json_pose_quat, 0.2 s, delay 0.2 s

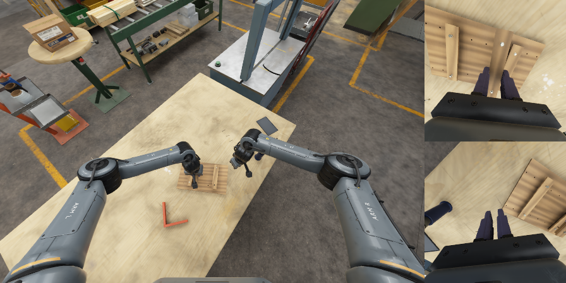R 456 -144 138, 0 0 -100, -50 87 -1, 14. L 416 96 90, 0 -1 -100, 3 100 -1, 28. Base. Head 0 64. Camera 222 0 930, 44 0 -90, 0 -100 0
{"right": {"position": [0.456, -0.144, 0.138], "rotation": [0.001, -0.259, 0.966, -0.002], "gripper": 0.014}, "left": {"position": [0.416, 0.096, 0.090], "rotation": [0.002, 0.014, 1.000, -0.003], "gripper": 0.028}, "base": [0.000, 0.000, 0.000], "head": [0.002, 1.118]}

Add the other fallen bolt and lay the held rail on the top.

{"right": {"position": [0.456, -0.143, 0.137]}, "left": {"position": [0.416, 0.097, 0.091], "gripper": 0.018}, "base": [0.001, -0.001, -0.095], "head": [0.004, 1.118]}
